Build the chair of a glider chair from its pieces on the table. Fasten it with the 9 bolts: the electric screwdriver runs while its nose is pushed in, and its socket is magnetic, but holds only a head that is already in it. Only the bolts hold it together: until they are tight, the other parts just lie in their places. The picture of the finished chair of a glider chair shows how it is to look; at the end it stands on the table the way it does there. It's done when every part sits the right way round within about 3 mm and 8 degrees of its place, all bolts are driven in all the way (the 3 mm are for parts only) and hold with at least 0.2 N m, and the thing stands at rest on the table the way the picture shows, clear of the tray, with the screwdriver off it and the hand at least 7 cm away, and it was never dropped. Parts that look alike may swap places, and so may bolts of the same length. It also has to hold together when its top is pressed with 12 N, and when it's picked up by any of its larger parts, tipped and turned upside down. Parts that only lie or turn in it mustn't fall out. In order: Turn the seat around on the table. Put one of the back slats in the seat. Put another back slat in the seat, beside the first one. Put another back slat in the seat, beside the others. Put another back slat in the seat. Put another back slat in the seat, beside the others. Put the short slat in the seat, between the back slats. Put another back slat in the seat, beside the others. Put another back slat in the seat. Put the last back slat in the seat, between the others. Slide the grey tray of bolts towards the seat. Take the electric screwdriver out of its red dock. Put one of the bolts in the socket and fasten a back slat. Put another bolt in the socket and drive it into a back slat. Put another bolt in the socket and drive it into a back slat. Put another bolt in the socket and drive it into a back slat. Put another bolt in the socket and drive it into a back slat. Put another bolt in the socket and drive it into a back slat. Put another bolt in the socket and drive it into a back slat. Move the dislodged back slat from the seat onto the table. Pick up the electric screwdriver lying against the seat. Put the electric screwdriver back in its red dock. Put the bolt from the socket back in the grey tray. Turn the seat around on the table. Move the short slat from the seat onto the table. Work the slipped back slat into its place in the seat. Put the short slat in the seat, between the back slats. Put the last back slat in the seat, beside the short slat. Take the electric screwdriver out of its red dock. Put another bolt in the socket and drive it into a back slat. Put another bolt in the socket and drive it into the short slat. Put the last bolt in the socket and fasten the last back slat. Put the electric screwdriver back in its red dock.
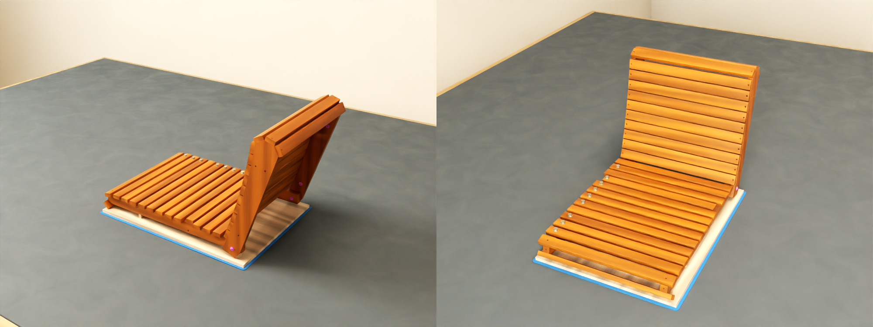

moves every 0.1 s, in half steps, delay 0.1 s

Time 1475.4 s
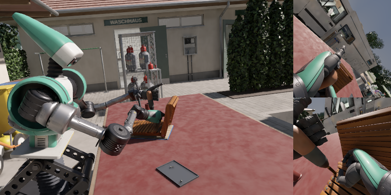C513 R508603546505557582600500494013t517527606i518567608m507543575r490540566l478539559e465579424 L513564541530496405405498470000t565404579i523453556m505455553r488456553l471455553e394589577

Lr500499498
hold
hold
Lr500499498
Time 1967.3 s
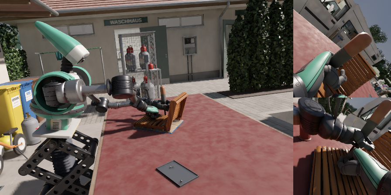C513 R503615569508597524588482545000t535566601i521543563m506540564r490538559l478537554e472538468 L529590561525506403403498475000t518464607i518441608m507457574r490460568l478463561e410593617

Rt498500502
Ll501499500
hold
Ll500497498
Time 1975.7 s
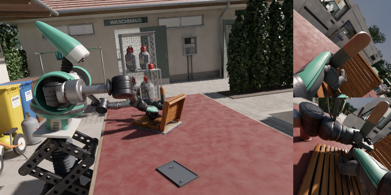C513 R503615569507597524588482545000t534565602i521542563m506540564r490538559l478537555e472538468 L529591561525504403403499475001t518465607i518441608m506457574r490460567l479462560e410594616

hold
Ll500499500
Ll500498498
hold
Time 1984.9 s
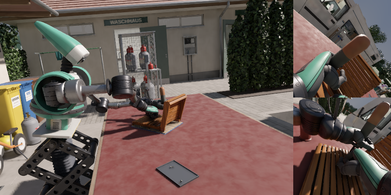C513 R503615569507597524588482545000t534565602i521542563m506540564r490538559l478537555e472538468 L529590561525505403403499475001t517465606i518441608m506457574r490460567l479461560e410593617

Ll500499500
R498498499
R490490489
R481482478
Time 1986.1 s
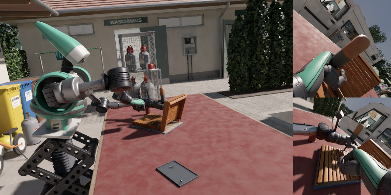C513 R483596559517596521589476539000t534565602i521542563m506540564r490538559l478537555e471527461 L529590561525505403403499475001t517465606i518441608m506457575r490460567l479462560e410593617

R474400526487518494500e486446558
R504398531486518500500 Le500498500
R533402534487514506500
R556408532492510509500
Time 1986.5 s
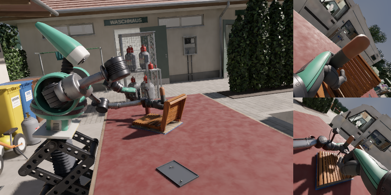C513 R477578563524597510592474530000t534565602i521542563m506540564r490538559l478537555e468516472 L529591561525506403403498475001t517465606i518441608m506457575r490460567l479462560e410594617

R572424528492506512500
R582428528494504513500
R590436528496502514500
R592442527497500512500
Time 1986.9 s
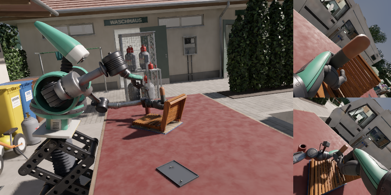C513 R490561569517599503595483526000t534565602i521542563m506540564r490538559l478537555e467512476 L529590561525505403403498475001t517465606i518441608m506457574r490460567l479461560e410593617

R590450523498498511500
R587456521498496511500e492502538
R579464518501496510500
R572470518500498507500
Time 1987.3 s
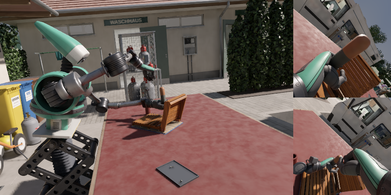C513 R508551574507600501596493527000t534565602i521542563m506540564r490538559l478537555e466512482 L529590561525505403403498475001t517465606i518441608m506457575r490460567l479461560e410593617

R559476515500498507500
R550484511499498504500
R535494509501498503500
R523502505
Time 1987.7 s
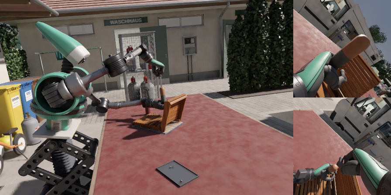C513 R520546577501600500596499529000t534565602i521542563m506540564r490538559l478537555e464514492 L529590561525505403403498475001t517465606i518441608m506457575r490460567l479462561e410593617

R511506502500498500500
hold
hold
hold
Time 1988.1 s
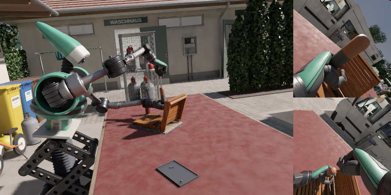C513 R523547578500600500595500530000t534565602i521542563m506540564r490538559l478537555e463516494 L529590561525505403403498475001t517465606i518441608m506457575r490460567l479461560e410593617

hold
Ll500499499
hold
hold
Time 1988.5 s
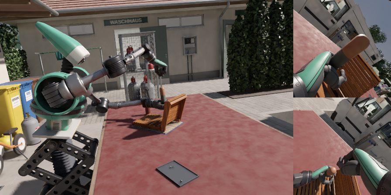C513 R523547578500600500595500530000t534565602i521542563m506540564r490538559l478537555e463516494 L529590561525505403403499475001t517465606i518441608m506457574r490460567l479461560e410593617

hold
hold
hold
Ll501500500
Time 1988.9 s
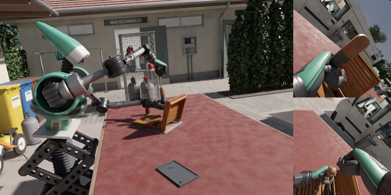C513 R523547578500600500595500530000t534565602i521542563m506540564r490538559l478537555e463516494 L529590561525505403403499475001t517465606i518441608m506457574r490460567l479461560e410593617

hold
Rt500497504i500496508m500500502
Rt498482515i500497535m499499518r500500501
Rt493458524i501522558m499519549r500501503l501501501 Ll500499500
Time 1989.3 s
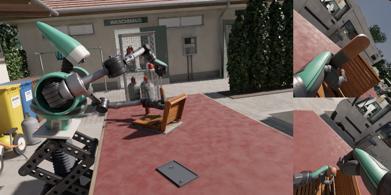C513 R523547578500600500595500530000t534564603i521541565m506540564r490538559l478537555e463516494 L529590561525505403403498475001t517465606i518441608m506457575r490460567l479462560e410593617

Rt485435518i504559553m500548557r500501505l501501503
Rt486448509i503565527m501560542l501501504
Rt488465498i502542504m501544515r500501504l500501504
Rt493482496i500517497m501520501r500502503 Ll500499499
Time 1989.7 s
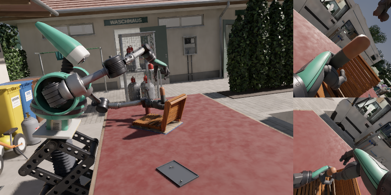C513 R523547578500600500595500530064t522505627i523588628m505579624r490539563l479538557e463516494 L529590561525505403403498475001t517465606i518441608m506457575r490460567l479462561e410593617

Ri500506498m501513498
Rm500509499
hold
hold
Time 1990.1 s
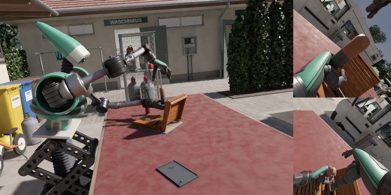C513 R523547578500600500595500530096t515488623i524605624m506605625r490540566l478539560e463516494 L529590561525505403403499475001t517465606i518441608m506457575r490460567l479461560e410593617

Ll500499499
hold
hold
hold
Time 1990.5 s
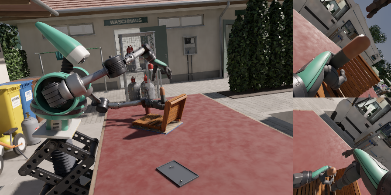C513 R523547578500600500595500530096t515488623i524606624m506606625r490540566l478539560e463516494 L529590561525505403403498475001t517465606i518441608m506457575r490460567l479461560e410593617

hold
hold
hold
hold
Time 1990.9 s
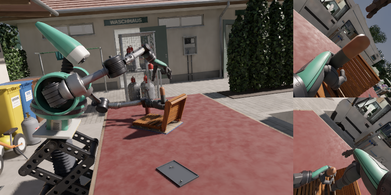C513 R523547578500600500595500530096t515488623i524606624m506606625r491540566l478539560e463516494 L529590561525505403403498475001t517465606i518441608m506457575r490460567l479461560e410593617

hold
hold
hold
hold
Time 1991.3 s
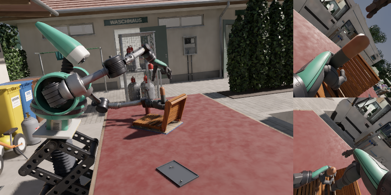C513 R523547578500600500595500530096t515488623i524606624m506606625r491540566l478539560e463516494 L529590561525505403403498475001t517465606i518441608m506457575r490460567l479461560e410593617

hold
hold
hold
hold
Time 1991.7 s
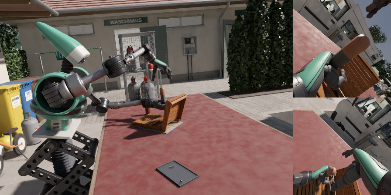C513 R523547578500600500595500530096t515488623i524606624m506606625r491540566l478539560e463516494 L529590561525505403403498475001t517465606i518441608m506457575r490460567l479462560e410593617

hold
hold
hold
hold
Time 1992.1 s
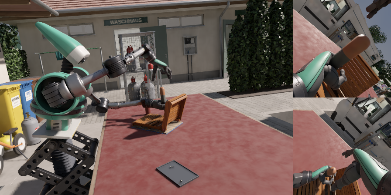C513 R523547578500600500595500530096t515488623i524606624m506606625r490540566l478539560e463516494 L529590561525505403403498475001t517465606i518441608m506457574r490460567l479461560e410593617

hold
hold
hold
hold
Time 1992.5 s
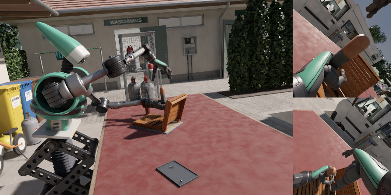C513 R523547578500600500595500530096t515488623i524606624m506606625r491540566l478539560e463516494 L529590561525505403403498475001t517465606i518441608m506457575r490460567l479461560e410593617

hold
hold
hold
hold
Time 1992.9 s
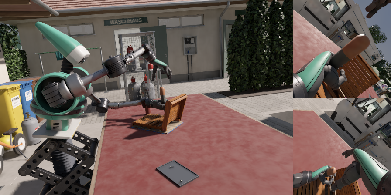C513 R523547578500600500595500530096t515488623i524606624m506606625r491540566l478539560e463516494 L529590561525505403403499475001t517465606i518441608m506457575r490460567l479461560e410593617

hold
hold
hold
hold
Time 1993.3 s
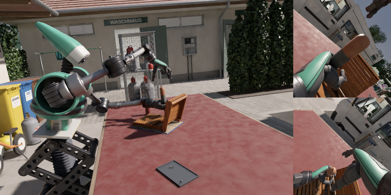C513 R523547578500600500595500530096t515488623i524606624m506606625r491540566l478539560e463516494 L529590561525505403403499475001t517465606i518441608m506457574r490460567l479461560e410593617

hold
hold
hold
hold
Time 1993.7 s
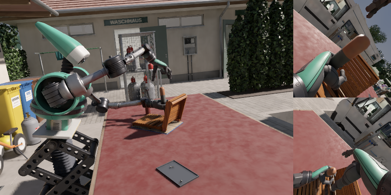C513 R523547578500600500595500530096t515488623i524606624m506606625r491540566l478539560e463516494 L529590561525505403403499475001t517465606i518441608m506457574r490460567l479461560e410593617

hold
hold
hold
hold
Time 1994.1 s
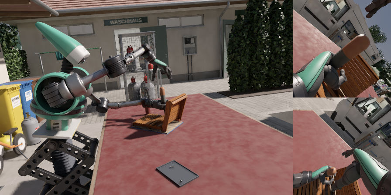C513 R523547578500600500595500530096t515488623i524606624m506606625r491540566l478539560e463516494 L529590561525505403403498475001t517465606i518441608m506457575r490460567l479462560e410593617

hold
hold
hold
hold
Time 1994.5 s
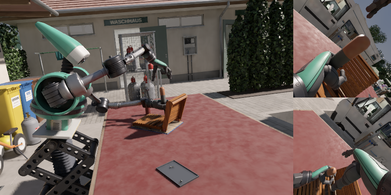C513 R523547578500600500595500530096t515488623i524606624m506606625r491540566l478539560e463516494 L529590561525505403403498475001t517465606i518441608m506457575r490460567l479461560e410593617

hold
hold
hold
hold
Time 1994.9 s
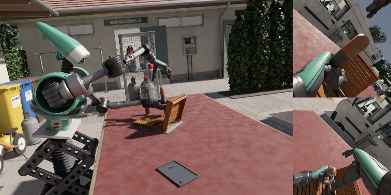C513 R523547578500600500595500530096t515488623i524606624m506606625r491540566l478539560e463516494 L529590561525505403403498475001t517465606i518441608m506457575r490460567l479461560e410593617

hold
hold
hold
hold
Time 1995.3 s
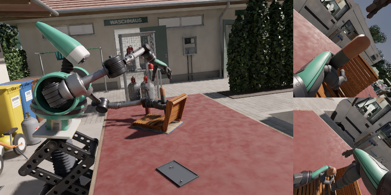C513 R523547578500600500595500530096t515488623i524606624m506606625r491540566l478539560e463516494 L529590561525505403403498475001t517465606i518441608m506457575r490460567l479462560e410593617

hold
hold
hold
hold
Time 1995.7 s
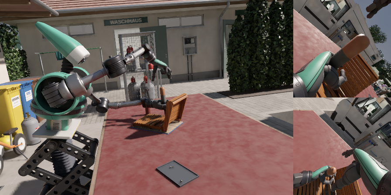C513 R523547578500600500595500530096t515488623i524606624m506606625r491540566l478539560e463516494 L529590561525505403403498475001t517465606i518441608m506457574r490460567l479461559e410593617

hold
hold
hold
hold
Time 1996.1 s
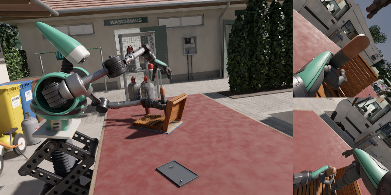C513 R523547578500600500595500530096t515488623i524606624m506606625r491540566l478539560e463516494 L529590561525505403403498475001t517465606i518441608m506457575r490460567l479461560e410593617

hold
hold
hold
hold
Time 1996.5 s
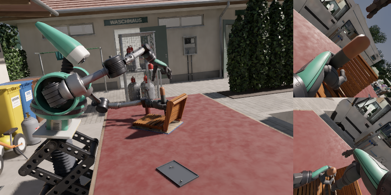C513 R523547578500600500595500530096t515488623i524606624m506606625r491540566l478539560e463516494 L529590561525505403403498475001t517465606i518441608m506457575r490460567l479461560e410593617

hold
hold
hold
hold
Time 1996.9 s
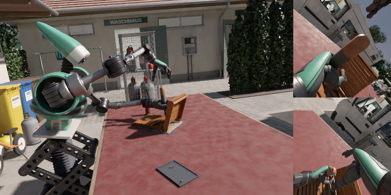C513 R523547578500600500595500530096t515488623i524606624m506606625r491540566l478539560e463516494 L529590561525505403403498475001t517465606i518441608m506457575r490460567l479462560e410593617

Rt500503501i500498501m500499500
R499508502500502500500t500510501i500491501m500494500
R498522503500504500500i500490501m500488500
R498534503500506500500i500492500m500488500
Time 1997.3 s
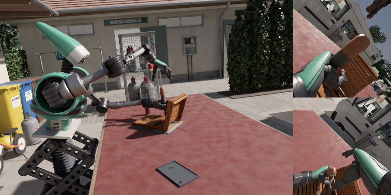C513 R523547578500600500596500530096t515491624i524603625m506605625r491540566l478539560e463516494 L529590561525505403403498475001t517465606i518441608m506457575r490460567l479462560e410593617

R496536502t500505500i500496500m500495500
R497536501500504500500i500499500
R497536501t500511501i500495501m500496500r500500499l500500499 Lr500500499
R497536501t500517501i500492501m500492500r500500497l501500497
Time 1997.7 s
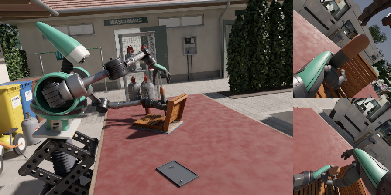C513 R523554578500600500596500527080t515500624i523594625m506595625r491540566l478539560e464519494 L529590561525506403403499475001t517465606i518441608m506457575r490460567l479461560e410593617

R500536500t500518500i500491501m500491500
R501538498t500494499i500502499m500502500r500500501l500500501
R500540500
R498536499
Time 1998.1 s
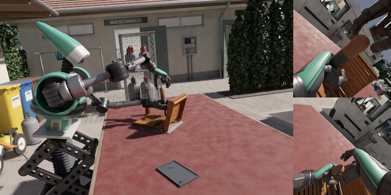C513 R523563578500600500597500526063t515511625i523589626m506589625r491540564l479539558e466523493 L529590561525505403403498475001t517465606i518441608m506457575r490460567l479461560e410593617

R498528499
R498514499
R500506500
hold
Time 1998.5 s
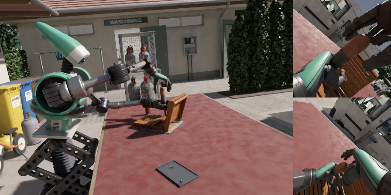C513 R523568578500600500597500526076t515502624i524592625m506593625r491540566l478539559e466525492 L529590561525505403403498475001t517465606i518441608m506457574r490460566l479461560e410593617

hold
hold
R498498499
hold
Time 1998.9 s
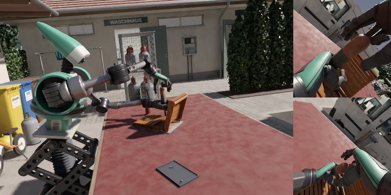C513 R523568578500600500597500526076t515502624i524592625m506593625r491540566l478539559e466525492 L529590561525505403403498475001t517465606i518441608m506457575r490460567l479461560e410593617

hold
hold
hold
hold
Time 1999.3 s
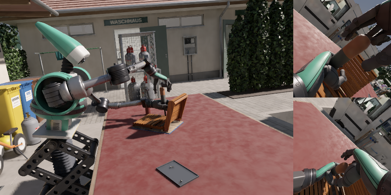C513 R523568578500600500597500526076t515502624i524592625m506593625r491540566l478539559e466525492 L529590561525505403403498475001t517465606i518441608m506457575r490460567l479461560e410593617

hold
hold
hold
hold
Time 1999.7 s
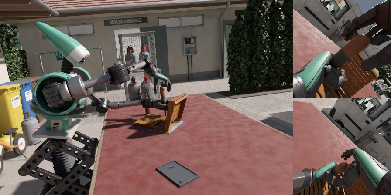C513 R523568578500600500597500526076t515502624i524592625m506593625r491540566l478539559e466525492 L529590561525505403403498475001t517465606i518441608m506457575r490460567l479461560e410593617

hold
hold
hold
hold
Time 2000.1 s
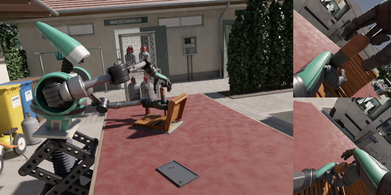C513 R523568578500600500597500526076t515502624i524592625m506593625r491540566l478539559e466525492 L529590561525505403403498475001t517465606i518441608m506457575r490460566l479461560e410593617

hold
hold
hold
hold
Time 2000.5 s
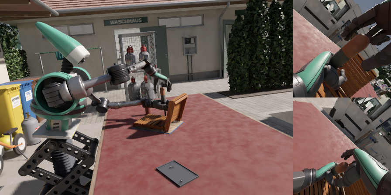C513 R523568578500600500597500526076t515502624i524592625m506593625r491540566l478539560e466525492 L529590561525505403403498475001t517465606i518441608m506457575r490460567l479462560e410593617

hold
hold
hold
hold
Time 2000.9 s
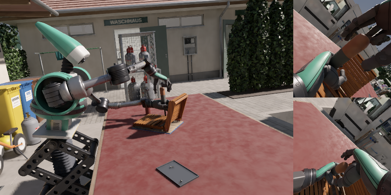C513 R523568578500600500597500526076t515502624i524592625m506593625r491540566l478539560e466525492 L529590561525505403403498475001t517465606i518441608m506457575r490460566l479461560e410593617

hold
hold
hold
hold
